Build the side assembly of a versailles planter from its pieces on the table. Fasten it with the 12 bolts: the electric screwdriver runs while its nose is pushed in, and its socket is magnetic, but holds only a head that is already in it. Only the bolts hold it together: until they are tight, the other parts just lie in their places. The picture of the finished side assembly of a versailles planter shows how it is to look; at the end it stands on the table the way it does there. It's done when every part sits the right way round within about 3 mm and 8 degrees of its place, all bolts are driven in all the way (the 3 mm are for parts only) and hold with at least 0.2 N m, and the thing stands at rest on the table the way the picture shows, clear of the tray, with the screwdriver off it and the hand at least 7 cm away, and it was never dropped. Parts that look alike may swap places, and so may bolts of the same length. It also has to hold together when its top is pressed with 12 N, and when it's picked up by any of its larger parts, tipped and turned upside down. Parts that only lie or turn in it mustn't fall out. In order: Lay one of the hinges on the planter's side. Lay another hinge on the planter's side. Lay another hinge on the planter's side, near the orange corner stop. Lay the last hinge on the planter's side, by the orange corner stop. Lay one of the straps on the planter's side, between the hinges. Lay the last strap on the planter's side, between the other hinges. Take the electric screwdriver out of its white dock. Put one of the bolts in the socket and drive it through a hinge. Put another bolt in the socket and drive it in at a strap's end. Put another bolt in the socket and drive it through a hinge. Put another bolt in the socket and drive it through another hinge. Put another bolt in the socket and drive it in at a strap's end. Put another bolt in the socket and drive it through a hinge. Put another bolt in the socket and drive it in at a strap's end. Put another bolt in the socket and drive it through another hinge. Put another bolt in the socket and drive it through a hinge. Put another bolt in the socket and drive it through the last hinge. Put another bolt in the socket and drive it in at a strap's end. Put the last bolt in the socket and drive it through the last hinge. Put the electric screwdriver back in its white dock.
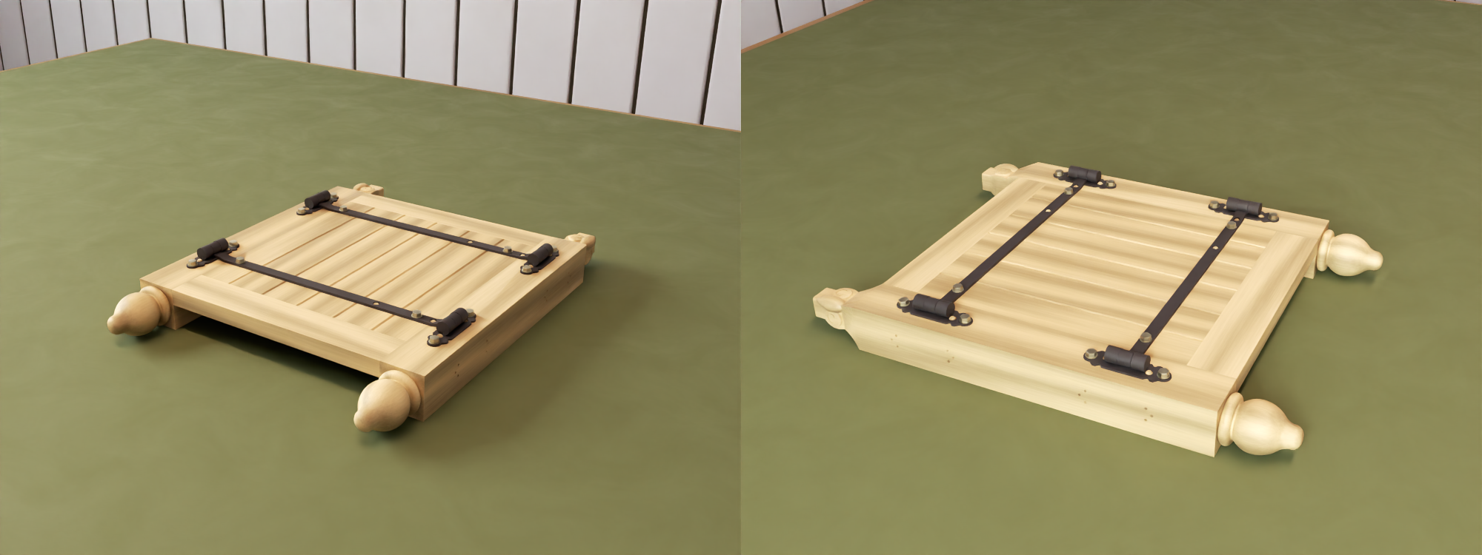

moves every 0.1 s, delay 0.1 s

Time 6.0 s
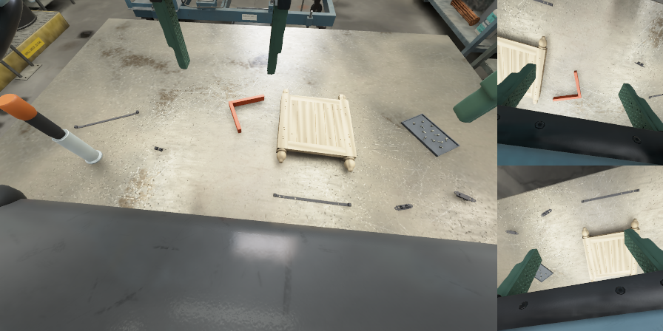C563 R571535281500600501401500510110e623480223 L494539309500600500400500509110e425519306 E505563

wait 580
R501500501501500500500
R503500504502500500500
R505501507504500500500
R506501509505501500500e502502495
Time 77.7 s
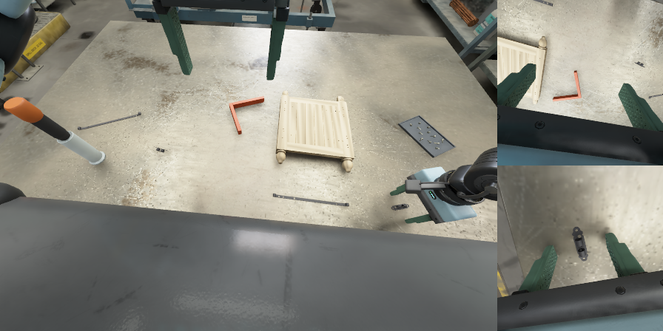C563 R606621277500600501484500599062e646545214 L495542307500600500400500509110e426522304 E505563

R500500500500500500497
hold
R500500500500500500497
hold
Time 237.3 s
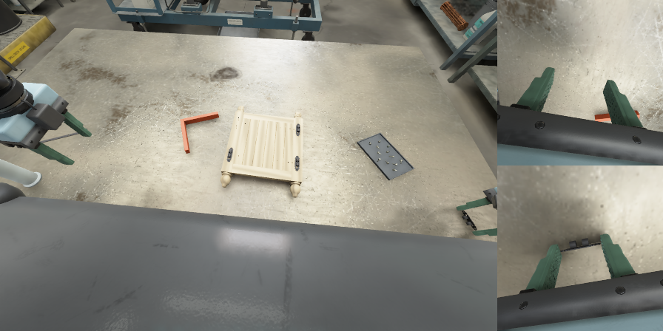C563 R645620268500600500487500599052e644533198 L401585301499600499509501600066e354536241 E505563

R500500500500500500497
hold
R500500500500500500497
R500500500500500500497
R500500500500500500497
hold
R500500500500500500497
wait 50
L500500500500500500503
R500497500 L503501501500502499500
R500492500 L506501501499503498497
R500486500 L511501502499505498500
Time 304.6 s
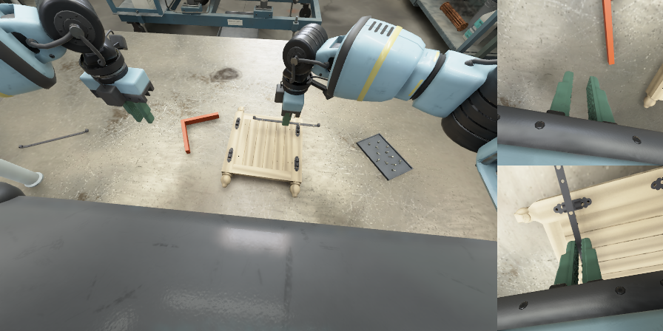C563 R529607343500600501485501401007e588543293 L435588328499600500599501486020e375537280 E505563

R489503502
R482504503
R478505503
R478506503500500501500
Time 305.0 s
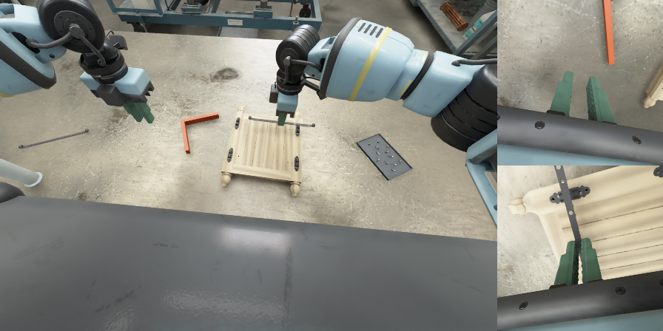C563 R525608344500600501485500401007e584544294 L435588328499600500599501486020e375537280 E505563

R481507503
R487506502
R493506501
R497504501
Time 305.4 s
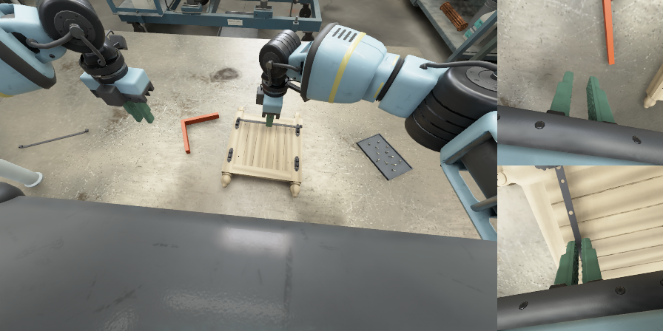C563 R517611345499600500485500401007e576546296 L435588328499600500599501486020e375537280 E505563

R498502501
R500501501
R500501500
R500500499
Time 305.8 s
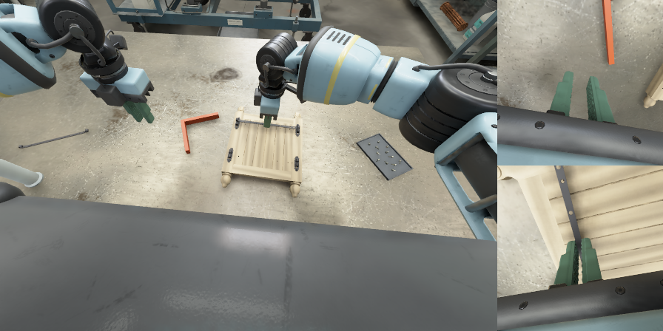C563 R516612346499600500485500401007e575546296 L435588328499600500599501486020e375537280 E505563

R500500498
hold
R500500499
hold
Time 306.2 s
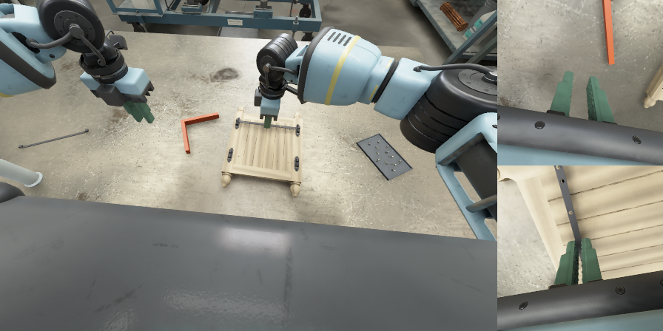C563 R516612345499600501485500401007e575546296 L435588328499600500599501486020e375537280 E505563

R500501500
R500501502
R500501502
R501501502
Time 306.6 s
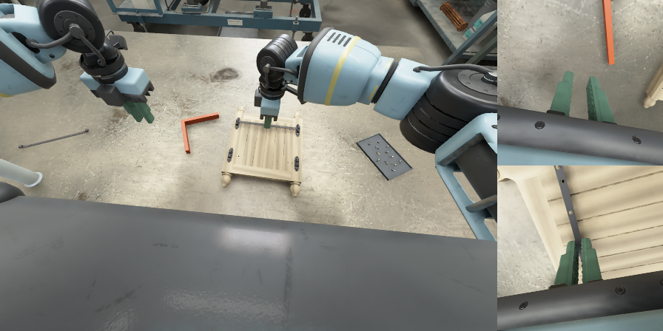C563 R516613345499600500485500401007e575547296 L435588328499600500599501486020e375537280 E505563

R501501501500500500500
R500501500
R500501499
hold
R500500499
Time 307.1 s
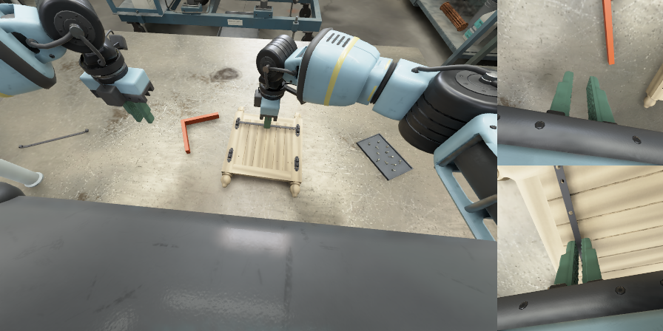C563 R516613345499600500485500401007e575547296 L435588328499600500599501486020e375537280 E505563

R499501499
hold
R500501501
hold
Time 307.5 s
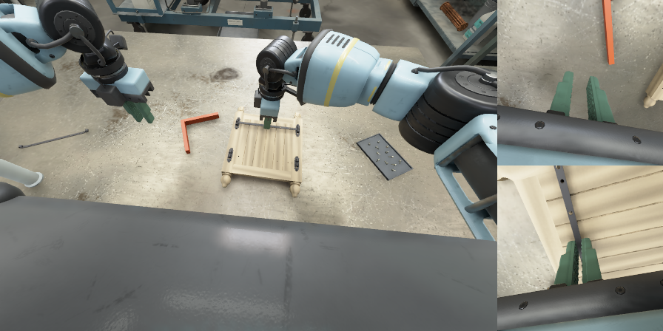C563 R516613345499600500485500401007e575547296 L435588328499600500599501486020e375537280 E505563

R500500501
R500500501
hold
R500501500
hold
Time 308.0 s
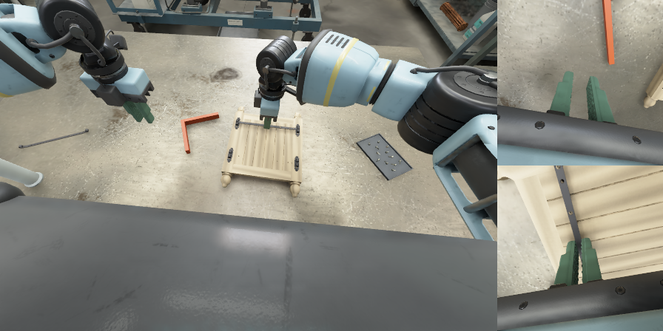C563 R516613345499600500485500401007e575547296 L435588328499600500599501486020e375537280 E505563

hold
R501500499
hold
hold
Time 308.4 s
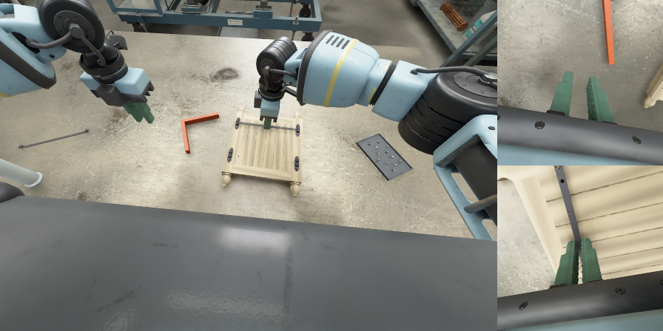C563 R516614345499600500485500401007e575547296 L435588328499600500599501486020e375537280 E505563

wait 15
R500500501
R500501501
R499502500
R499502500
hold
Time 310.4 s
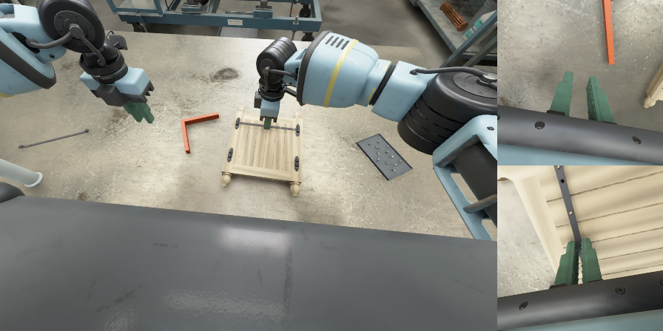C563 R516614345499600500485500401007e575548296 L435588328499600500599501486020e375537280 E505563

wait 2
R500501500
hold
R500500501
hold
R499501502
hold
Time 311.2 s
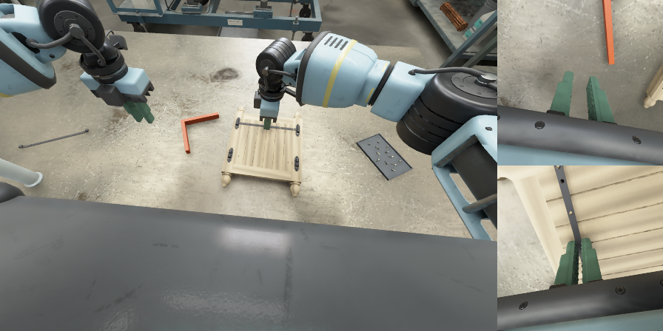C563 R516614345499600500485500401007e574548296 L435588328499600500599501486020e375537280 E505563

R499501501
hold
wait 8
R499501501500500500511
hold
